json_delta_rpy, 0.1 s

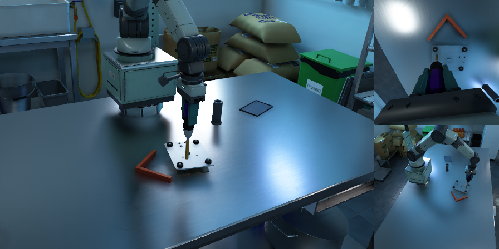R 533 -72 208, 0 1 -100, -100 4 0, 32. Camera 1450 -645 749, -75 47 -46, 50 86 6

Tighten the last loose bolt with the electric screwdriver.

{"arm": {"position": {"x": -0.8, "y": 17.2, "z": 2.4}, "grip": 0.00}}
